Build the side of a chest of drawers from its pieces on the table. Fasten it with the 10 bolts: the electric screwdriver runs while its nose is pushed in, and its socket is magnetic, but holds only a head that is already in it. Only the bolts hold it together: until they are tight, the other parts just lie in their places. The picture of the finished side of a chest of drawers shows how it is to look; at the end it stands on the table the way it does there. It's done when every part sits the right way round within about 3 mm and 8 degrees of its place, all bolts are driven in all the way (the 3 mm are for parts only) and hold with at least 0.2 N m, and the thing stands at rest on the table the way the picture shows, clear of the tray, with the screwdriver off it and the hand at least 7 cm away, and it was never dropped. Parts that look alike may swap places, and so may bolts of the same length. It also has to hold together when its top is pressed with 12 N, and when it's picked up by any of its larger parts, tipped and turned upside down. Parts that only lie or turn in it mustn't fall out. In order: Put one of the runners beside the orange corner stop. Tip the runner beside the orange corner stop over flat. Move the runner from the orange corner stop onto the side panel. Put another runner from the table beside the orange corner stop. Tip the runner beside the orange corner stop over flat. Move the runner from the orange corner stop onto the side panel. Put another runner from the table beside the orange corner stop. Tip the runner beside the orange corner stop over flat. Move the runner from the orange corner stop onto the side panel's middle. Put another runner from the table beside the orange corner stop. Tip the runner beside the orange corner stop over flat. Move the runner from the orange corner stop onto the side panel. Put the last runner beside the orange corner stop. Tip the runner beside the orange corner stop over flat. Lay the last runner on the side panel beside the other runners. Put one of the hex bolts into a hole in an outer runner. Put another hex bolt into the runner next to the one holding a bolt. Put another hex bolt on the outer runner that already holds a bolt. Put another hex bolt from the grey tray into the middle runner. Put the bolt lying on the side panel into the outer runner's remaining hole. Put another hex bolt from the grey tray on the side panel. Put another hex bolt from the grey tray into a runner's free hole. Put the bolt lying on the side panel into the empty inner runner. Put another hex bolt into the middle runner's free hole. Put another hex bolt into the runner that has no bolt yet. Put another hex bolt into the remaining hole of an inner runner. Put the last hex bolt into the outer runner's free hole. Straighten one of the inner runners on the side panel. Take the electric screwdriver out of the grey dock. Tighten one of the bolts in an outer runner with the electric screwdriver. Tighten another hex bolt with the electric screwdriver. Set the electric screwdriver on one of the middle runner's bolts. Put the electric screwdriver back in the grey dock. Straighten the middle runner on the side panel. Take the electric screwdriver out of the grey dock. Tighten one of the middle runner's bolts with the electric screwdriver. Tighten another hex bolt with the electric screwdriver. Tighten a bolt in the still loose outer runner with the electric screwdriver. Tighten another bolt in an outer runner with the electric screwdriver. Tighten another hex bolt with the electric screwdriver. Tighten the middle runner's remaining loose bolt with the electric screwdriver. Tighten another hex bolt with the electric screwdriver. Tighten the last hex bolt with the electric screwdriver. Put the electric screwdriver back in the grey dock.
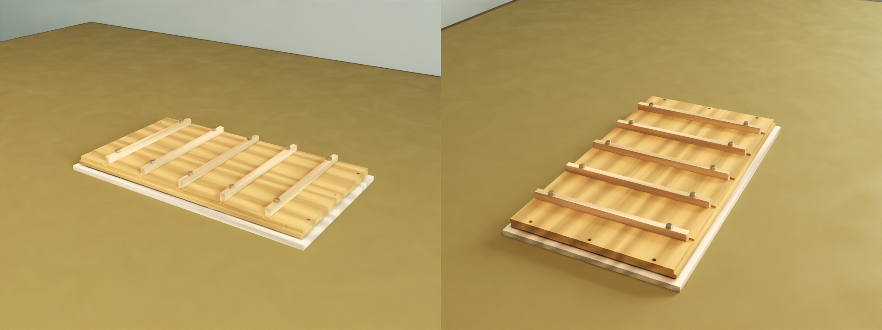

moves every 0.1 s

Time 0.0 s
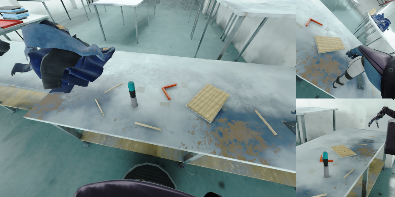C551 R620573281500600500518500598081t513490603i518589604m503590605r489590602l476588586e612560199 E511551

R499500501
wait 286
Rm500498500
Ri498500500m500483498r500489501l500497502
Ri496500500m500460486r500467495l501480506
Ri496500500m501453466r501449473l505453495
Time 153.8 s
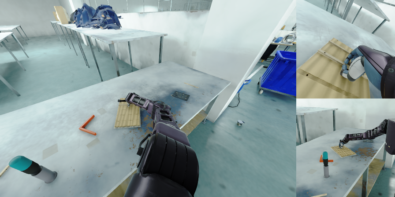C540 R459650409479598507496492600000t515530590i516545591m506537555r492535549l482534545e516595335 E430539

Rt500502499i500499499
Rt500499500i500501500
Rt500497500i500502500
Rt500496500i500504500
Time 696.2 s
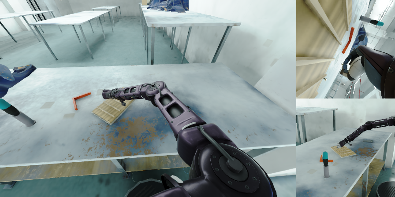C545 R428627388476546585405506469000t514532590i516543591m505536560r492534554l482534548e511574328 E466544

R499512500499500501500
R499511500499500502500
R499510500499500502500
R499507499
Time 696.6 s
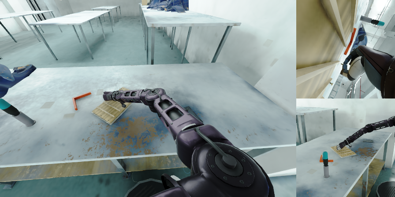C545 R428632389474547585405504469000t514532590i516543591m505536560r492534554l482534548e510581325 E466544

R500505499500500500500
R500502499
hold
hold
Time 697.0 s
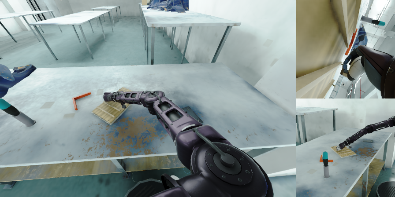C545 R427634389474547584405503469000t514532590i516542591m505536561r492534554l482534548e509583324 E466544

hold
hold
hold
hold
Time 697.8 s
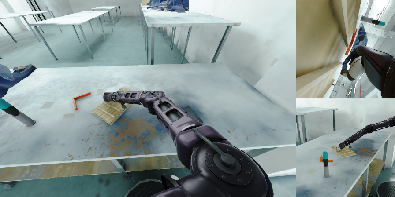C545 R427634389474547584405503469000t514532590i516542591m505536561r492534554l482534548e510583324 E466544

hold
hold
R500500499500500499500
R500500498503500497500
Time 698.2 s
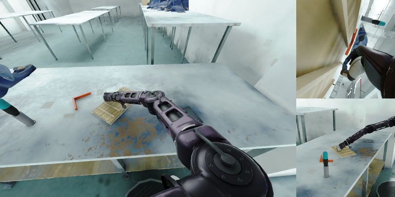C545 R428634389475547584405504469000t514531590i516542591m505536561r492534554l482534548e509582324 E466544

R499499498506500495500l501499500
R499499498505500496500
hold
hold
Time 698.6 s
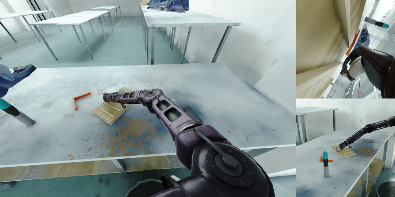C545 R427634389477543587405510470000t514531590i516542591m505536561r492534554l483533548e508580325 E466544

hold
hold
hold
hold
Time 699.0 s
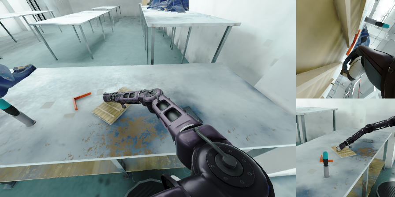C545 R427634389477543587405510470000t514531590i516542591m505536561r492534554l483533548e508580325 E466544

hold
hold
hold
hold
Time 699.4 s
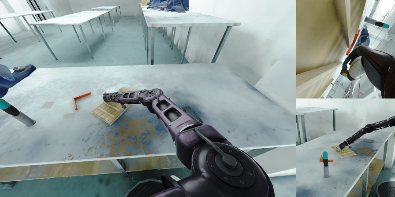C545 R427634389477543587405510470000t514531590i516542591m505536561r492534554l483533548e508580325 E466544

hold
hold
R500499499501500499500
R500499499504500497500
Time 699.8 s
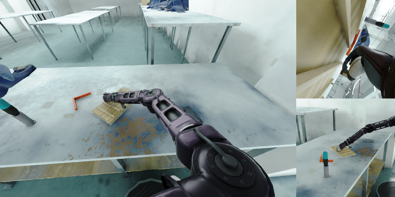C545 R428634389477543587405511470000t514531590i516542591m505536561r492534554l483533548e508580325 E466544

R500499499506500495500
R500499500505500496500
hold
hold
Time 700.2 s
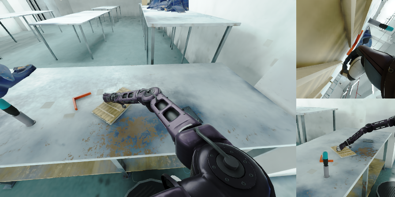C545 R428634389479539590406517470000t514531590i516542591m505536561r492534554l483533548e507579325 E466544

hold
hold
hold
hold
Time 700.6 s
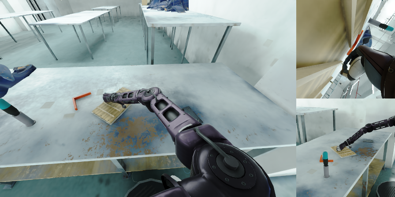C545 R428634389479539590406517470000t514531590i516542591m505536561r492534554l483533548e507579325 E466544

hold
hold
hold
hold
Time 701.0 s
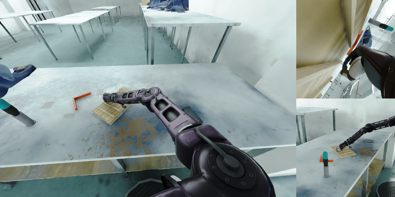C545 R428634389479539590406517470000t514531590i516542591m505536561r492534554l483533548e507579325 E466544

hold
hold
hold
hold
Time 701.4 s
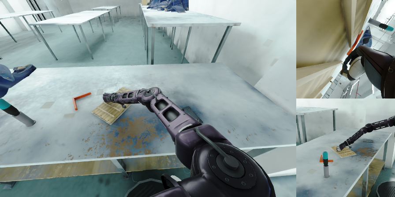C545 R428634389479539590406517470000t514531590i516542591m505536561r492534554l483533548e507579325 E466544

R500498498
hold
hold
R499499499
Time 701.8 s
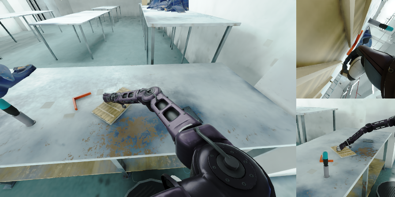C545 R428634389479539590406517470000t514531590i516542591m505536561r492534554l483533548e507578325 E466544

hold
hold
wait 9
R500501498
R501503498
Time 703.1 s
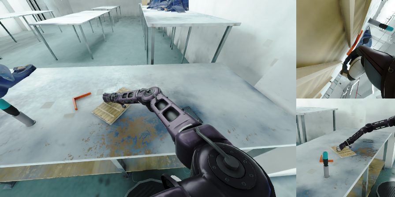C545 R428634389479539590406517470000t514531590i516542591m505536561r492534554l483533548e507579325 E466544

R501502498
hold
hold
hold
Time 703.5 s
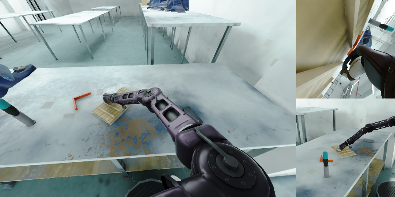C545 R428635389479539590406517470000t514531590i516542591m505536561r492534554l483533548e507579325 E466544

hold
hold
hold
hold
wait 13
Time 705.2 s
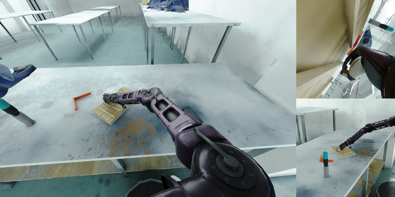C545 R428635389479539590406517470000t514531590i516542591m505536561r492534554l483533548e507579325 E466544

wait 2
Rt500499500i500502500r500500501l500500501
Rt500497500i499506500m500500501
Rt500495500i499510500m500500502r500500502l500500501
Rl500500501
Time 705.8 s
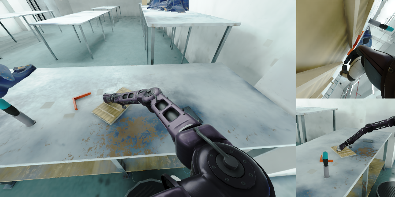C545 R428635389479539590406517470000t514530590i516546591m505536561r492534555l483533549e507579325 E466544

hold
hold
hold
hold
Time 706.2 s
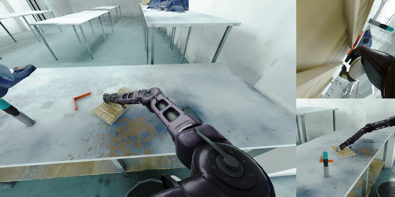C545 R428635389479539590406517470005t514526590i515552591m505536563r492534556l483533550e507579325 E466544

R500498499
R500497499
R500496498
R501495496
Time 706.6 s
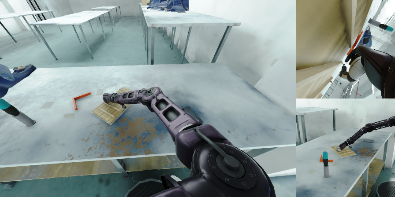C545 R428634388479539590406517470005t514526590i515552591m505536563r492534556l483533550e508578325 E466544

R501494494
R501493492
R501490492
R501486494
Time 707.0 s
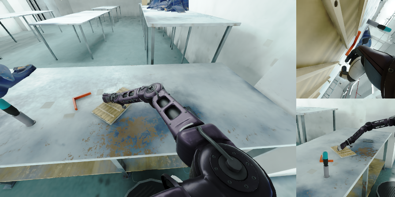C545 R428631386479539590406517470005t514526590i515552591m505536563r492534556l483533550e510574327 E466544

R501485496
R500486498
R500491499
hold
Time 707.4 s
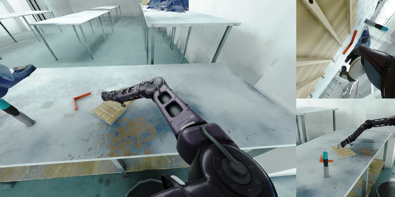C545 R429626385479539590406517470005t514526590i515552591m505536563r492534556l483533550e511569329 E466544

hold
R499499499
hold
hold
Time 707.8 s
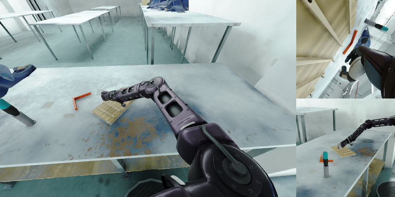C545 R429626385479539590406517470005t514526590i515552591m505536563r492534556l483533550e511569329 E466544

R500499499
hold
hold
hold
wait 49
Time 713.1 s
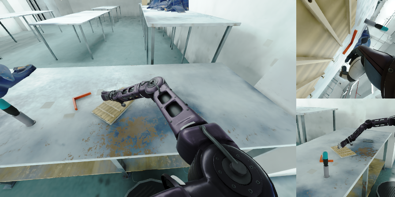C545 R429626385479539590406517470005t514526590i515552591m505536563r492534556l483533550e511569329 E466544

B502504500
B508514500
B515527499
B521539499
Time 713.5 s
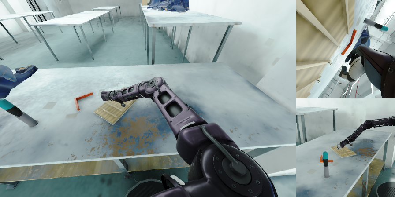C545 R427626385479539590406517470005t514526590i515552591m505536563r492534556l483533550e508569328 E466544

B525547499
B527551499
B528552499
B526549499
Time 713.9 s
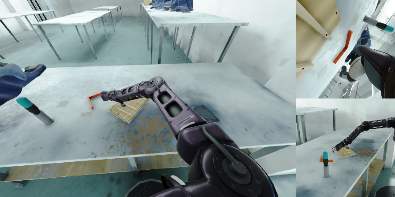C545 R429626385479539590406517470005t514526590i515552591m505536563r492534556l483533550e511569329 E466544

B523544499
B518533500
B512522500
R503499500500500500500 B505510500
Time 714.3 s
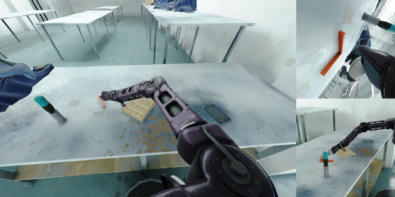C545 R429626385479539590406518471005t514526590i515552591m505536563r492534556l483533550e512568329 E466544

hold
R502498499
hold
hold
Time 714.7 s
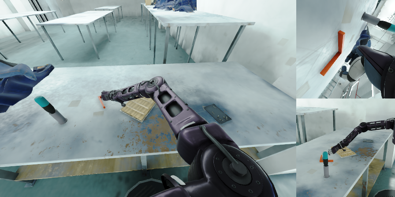C545 R429626385479539590406517470005t514526590i515552591m505536563r492534556l483533550e510568329 E466544

hold
hold
hold
hold
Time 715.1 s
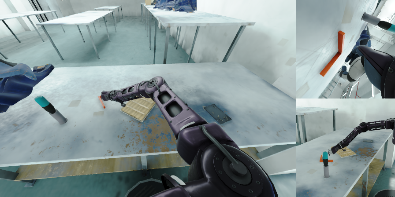C545 R429626385479539590406517470005t514526590i515552591m505536563r492534556l483533550e511568329 E466544

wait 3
R501499499500501501500
R504499500499503502500
R507499501497506504500
R510499502496509507500
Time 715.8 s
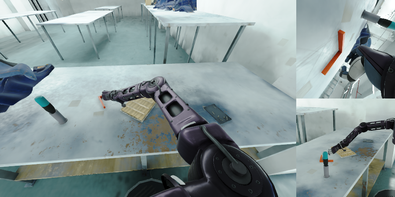C545 R430626386481540590405515473005t514526590i515552591m505536563r492534556l483533550e512569329 E466544

R514500503495511509500
R516499504495513510500
R517499505494514510500
R517498505494514510500
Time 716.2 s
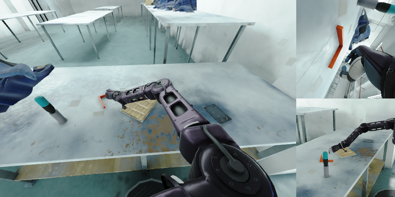C545 R436626388491545589401501489005t514526590i515552591m505536563r492534556l483533550e517571330 E466544

R518498505494514510500
R517499504494514511500
R516499504494514511500
R517499504494515510500e508503500
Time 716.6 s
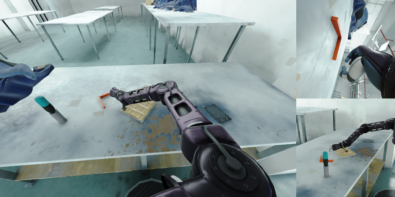C545 R445626390502554584402484513005t514526590i515552591m505536563r492534556l483533550e523574330 E466544

R517499505494515510500
R517500505494514510500
R517500505494514511500
R518498505494514511500
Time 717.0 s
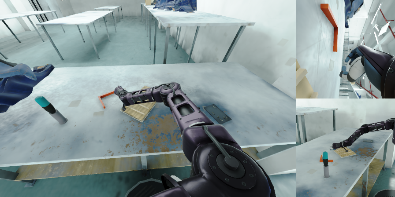C545 R452627393511562578411472535005t514526590i515552591m505536563r492534556l483533550e526576330 E466544

R518498505494514510500
R518498505494515510500
R517499505494515511500
R517499505494514511500e506500501
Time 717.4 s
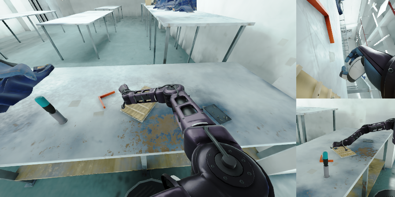C545 R459626395515570570423464553005t514526590i515552591m505536563r492534556l483533550e530578329 E466544

R518499505494514510500
R518498505494514510500
R518499504494514510500
R519499505494514510500
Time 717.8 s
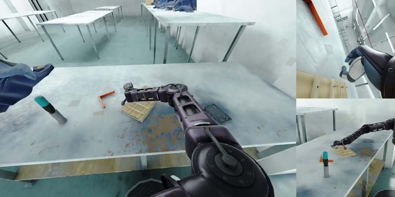C545 R468626397517579558444459572005t514526590i515552591m505536563r492534556l483533550e533577330 E466544

R519498506493515510500
R519498506493515511500
R518499505494514511500
R518499505494514510500
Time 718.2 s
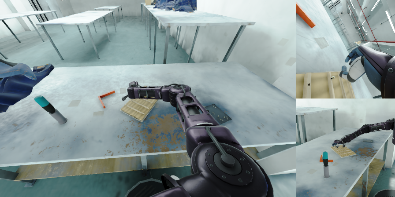C545 R476626400515587547467460585005t514526590i515552591m505536563r492534556l483533550e535577329 E466544

R518498505494514510500
R519499505494514510500
R520500504494514510500e506496500
R520500505494515510500
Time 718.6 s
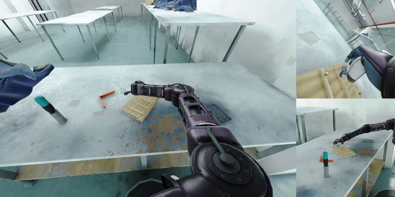C545 R484627402510593536491465593005t514526590i515552591m505536563r492534556l483533550e538577329 E466544

R519499505494515511500
R519499504494514511500
R519498504494514510500
R519498505493514510500
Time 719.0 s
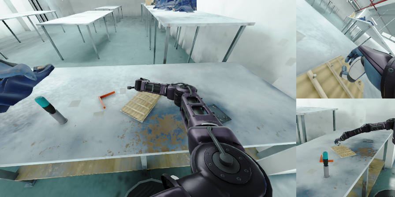C545 R491627404503596527513473595005t514526590i515552591m505536563r492534556l483533550e540577329 E466544

R518499506493514510500
R517499506494514510500
R517500505494514510500
R518500505494514510500
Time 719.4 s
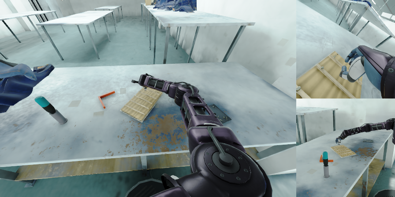C545 R499628406492598517538487592005t514526590i515552591m505536563r492534556l483533550e541577329 E466544

R517501504495513509500
R514502503496510508500
R510504502497508506500
R506505501498505503500
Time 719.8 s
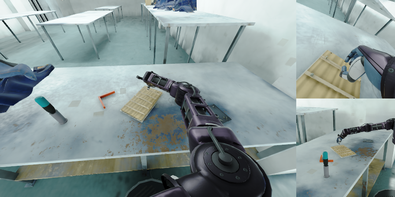C545 R505629408482598513553499585005t514526590i515552591m505536563r492534556l483533550e542577329 E466544

R502505499499503501500
R501503499
R500501499500500500500
hold
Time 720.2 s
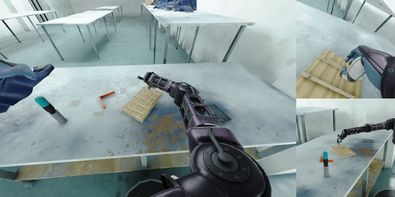C545 R505631408481598512555500583005t514526590i515552591m505536563r492534556l483533550e541578329 E466544

hold
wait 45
R500501499
R501505499500502500500
R502510499500504500500
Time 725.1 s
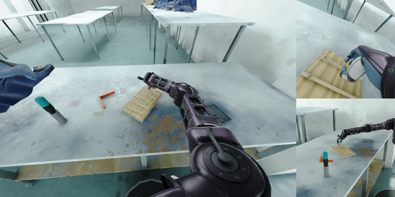C545 R506632408481598512556500583005t514526590i515552591m505536563r492534556l483533550e540578329 E466544

R502513500500504500500
R501514500500503500500
R501511499
R501507498
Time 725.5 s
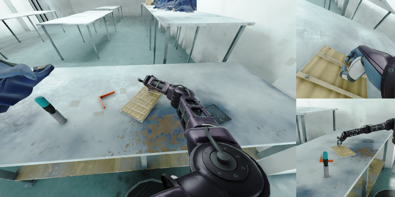C545 R506638409482598512559501580005t514526590i515552591m505536563r492534556l483533550e538581328 E466544

R501504499501500500500
R500502499
hold
hold
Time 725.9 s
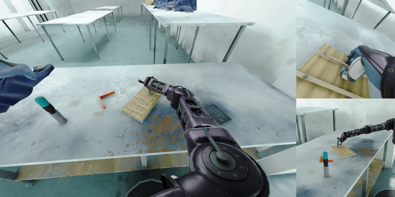C545 R507639409482597513559500581005t514526590i515552591m505536563r492534556l483533550e537581328 E466544

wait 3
Rt500505500i500496500
R499500499
Ri500496500
Rt500501500i500496500
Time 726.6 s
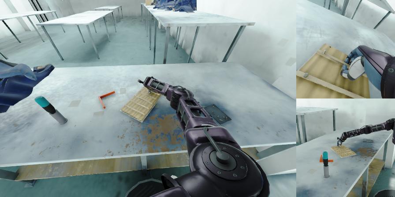C545 R506639409482597513559500581000t514531590i515548591m505536563r492534556l482533550e537582328 E466544

Rt500497500i500496500
Ri500496500
Rt501500500i500499500
Rt500503499i500499499m500500499r500500498l500500499
